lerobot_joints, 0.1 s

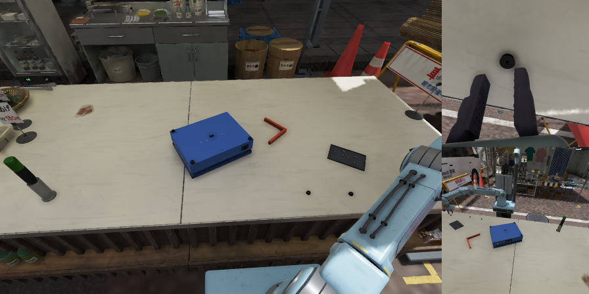R joints 53 72 -20 42 2 81 58, 435 -600 37, 5 3 -100, 51 -86 0, 28. Torso joints 475. Base. Camera 20 180 704, 69 -4 -72, -6 -100 0
{"j1.pos": 52.6, "j2.pos": 72.2, "j3.pos": -20.2, "j4.pos": 42.2, "j5.pos": 1.8, "j6.pos": 80.9, "j7.pos": 57.9, "grip.pos": 39, "t1.pos": 475.2, "forward.pos": 0.0, "left.pos": 0.0, "turn_left.pos": 0.0}

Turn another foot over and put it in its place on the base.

{"j1.pos": 49.8, "j2.pos": 73.2, "j3.pos": -23.6, "j4.pos": 41.5, "j5.pos": -1.0, "j6.pos": 80.6, "j7.pos": 61.2, "grip.pos": 33, "t1.pos": 475.2, "forward.pos": 0.0, "left.pos": 0.1, "turn_left.pos": 0.0}
